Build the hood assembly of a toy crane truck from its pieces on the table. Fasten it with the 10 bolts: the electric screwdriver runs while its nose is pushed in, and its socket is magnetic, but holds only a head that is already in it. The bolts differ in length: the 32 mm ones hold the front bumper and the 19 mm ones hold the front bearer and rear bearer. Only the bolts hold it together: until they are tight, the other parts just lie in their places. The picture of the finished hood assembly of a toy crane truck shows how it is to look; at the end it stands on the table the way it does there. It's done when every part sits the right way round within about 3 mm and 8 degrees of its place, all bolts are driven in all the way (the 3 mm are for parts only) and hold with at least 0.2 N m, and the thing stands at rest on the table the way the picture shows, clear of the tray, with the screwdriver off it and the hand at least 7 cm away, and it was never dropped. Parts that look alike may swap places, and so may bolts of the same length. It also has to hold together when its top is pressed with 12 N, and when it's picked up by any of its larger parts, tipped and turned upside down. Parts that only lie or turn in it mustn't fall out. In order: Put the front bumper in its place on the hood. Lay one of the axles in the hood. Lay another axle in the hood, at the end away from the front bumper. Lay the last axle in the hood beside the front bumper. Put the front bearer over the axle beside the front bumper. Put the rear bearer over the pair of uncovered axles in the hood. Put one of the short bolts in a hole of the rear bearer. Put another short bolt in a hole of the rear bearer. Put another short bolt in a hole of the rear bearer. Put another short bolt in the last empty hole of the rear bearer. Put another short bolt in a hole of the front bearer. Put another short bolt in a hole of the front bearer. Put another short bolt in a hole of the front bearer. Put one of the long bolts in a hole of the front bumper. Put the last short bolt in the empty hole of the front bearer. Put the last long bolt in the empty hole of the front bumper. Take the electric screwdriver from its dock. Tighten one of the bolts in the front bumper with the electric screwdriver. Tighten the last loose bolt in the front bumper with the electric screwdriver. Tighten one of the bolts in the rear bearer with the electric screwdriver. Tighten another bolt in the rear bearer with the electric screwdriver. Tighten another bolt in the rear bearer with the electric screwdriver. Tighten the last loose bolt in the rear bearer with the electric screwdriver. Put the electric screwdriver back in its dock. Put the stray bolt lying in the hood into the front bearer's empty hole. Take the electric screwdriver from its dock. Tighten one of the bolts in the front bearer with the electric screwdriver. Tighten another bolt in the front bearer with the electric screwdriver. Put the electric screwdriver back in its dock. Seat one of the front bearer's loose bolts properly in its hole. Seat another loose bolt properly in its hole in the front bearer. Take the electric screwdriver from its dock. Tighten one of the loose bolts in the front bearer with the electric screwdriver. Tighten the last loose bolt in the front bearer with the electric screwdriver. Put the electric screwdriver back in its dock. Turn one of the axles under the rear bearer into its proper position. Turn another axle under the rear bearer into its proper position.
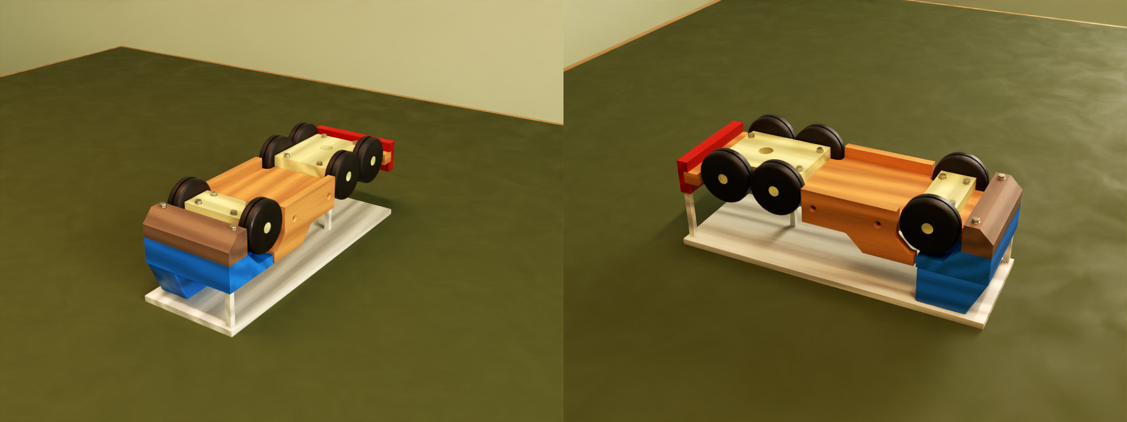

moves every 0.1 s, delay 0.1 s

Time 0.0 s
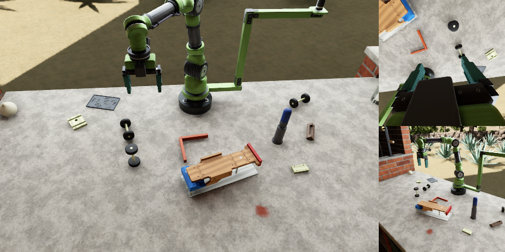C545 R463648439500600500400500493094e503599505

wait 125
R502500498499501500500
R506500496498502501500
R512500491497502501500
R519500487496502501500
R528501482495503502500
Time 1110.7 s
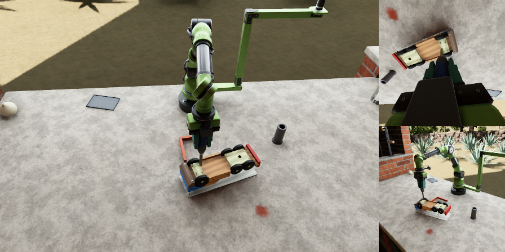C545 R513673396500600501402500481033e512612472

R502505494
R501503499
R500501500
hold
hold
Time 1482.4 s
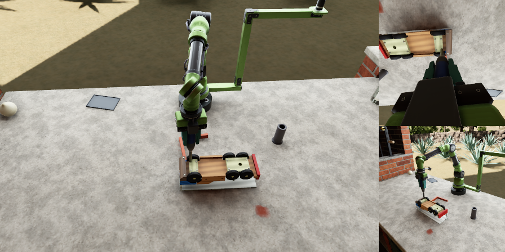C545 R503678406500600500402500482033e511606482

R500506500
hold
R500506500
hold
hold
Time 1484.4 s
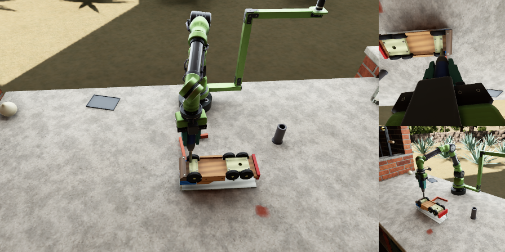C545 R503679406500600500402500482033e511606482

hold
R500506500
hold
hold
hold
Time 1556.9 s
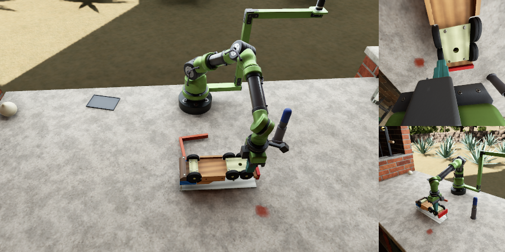C545 R557704394500600500494500600000e550628470

R496502500
R495502500
R495502500
R494502500
R494502500
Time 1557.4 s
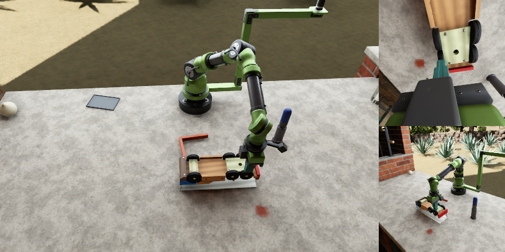C545 R556704394500600500494500600000e549628470

R494501500
R495501500
R496502500
hold
hold
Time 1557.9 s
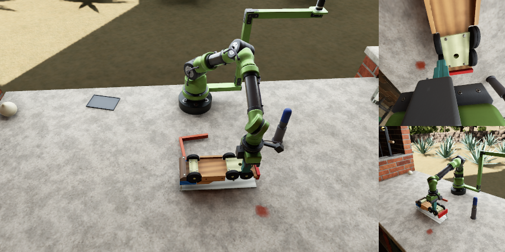C545 R553704394500600500494500600000e548627469

hold
hold
hold
hold
hold
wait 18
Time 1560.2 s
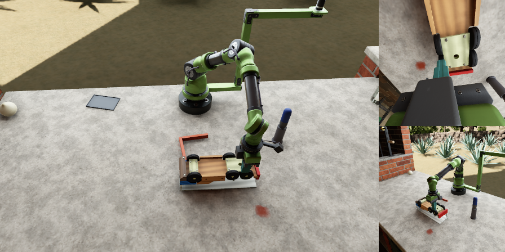C545 R553704394500600500494500600000e548627469

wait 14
R501500500
R501497500
R500493498500500499500
R498490493501498496500
R495492485502496493520
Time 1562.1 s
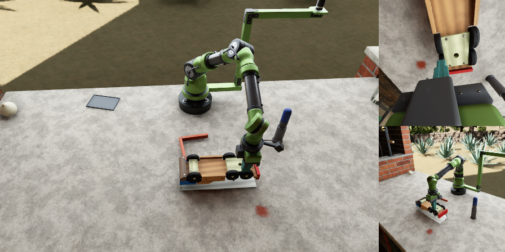C545 R553701393503600501493499600000e547627468

R491501475502495490500
R489511468502495488500
R487520464502494488500
R486526464501494488500
R488531468501495489500
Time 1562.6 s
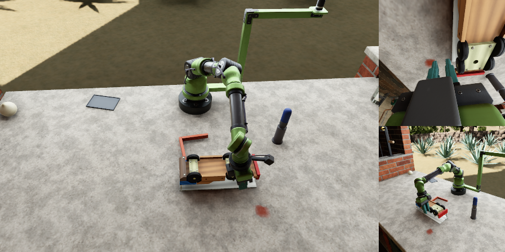C545 R547708377522597506482498598020e533642450

R490533475501496490500
R494531483500497493500
R497526490500498495500
R499518495500499497500
R499511497
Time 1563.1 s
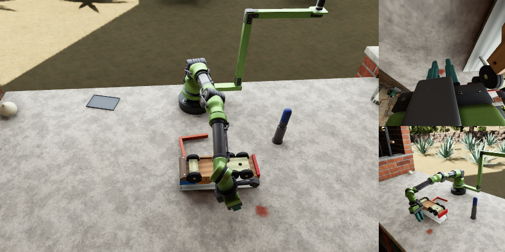C545 R544722369533594509477499597020e522661441

R500504498499500499500
hold
hold
hold
hold
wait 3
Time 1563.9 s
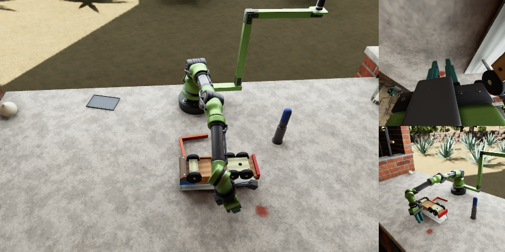C545 R544723368534594508477500597020e522662441

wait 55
R499498500
R498494501500500501500
R495486502500501502500
R494478503500501503500
R488471506500502504500
R481468511500503506480
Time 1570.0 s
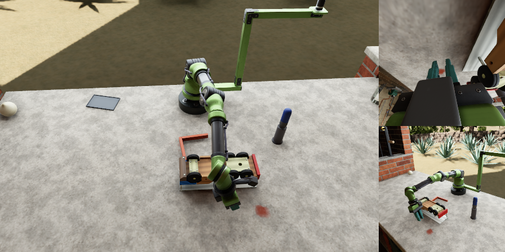C545 R541716369531595508478499598020e523654443

R472468517499503507500
R466471521499504509500
R463477524499504509500
R460482526499504510500
R460487527499505510500e507471523
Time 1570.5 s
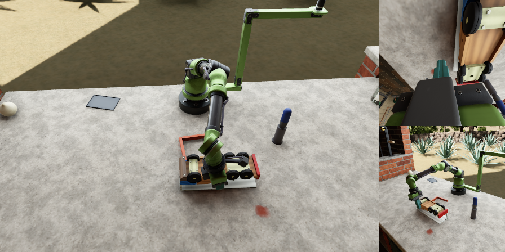C545 R525701379517598504486499599000e526631455

R462492526499505510500
R469499522499504509500
R476506517499504508500
R485510509499503506500
R494509503
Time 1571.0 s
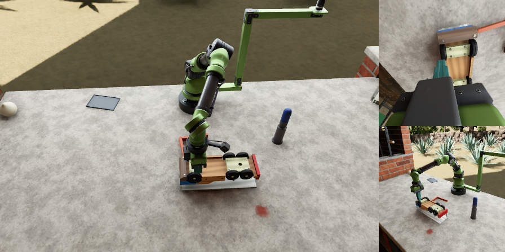C545 R508700391502600500494500600000e529623463

R499506501
hold
hold
hold
hold
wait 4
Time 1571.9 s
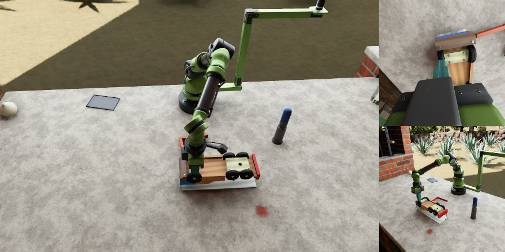C545 R507702391500600500495500600000e530623463

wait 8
R500502499
R500503499
hold
R500502500
hold
R500502500
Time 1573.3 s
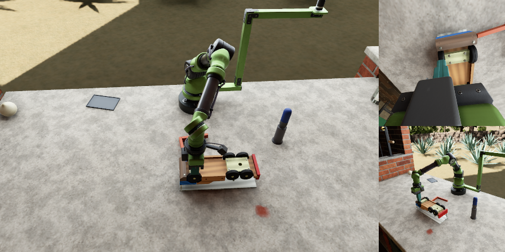C545 R507703391500600500495500600000e530624462

hold
R500502500
hold
R500502500
hold
R500503500
R500500500
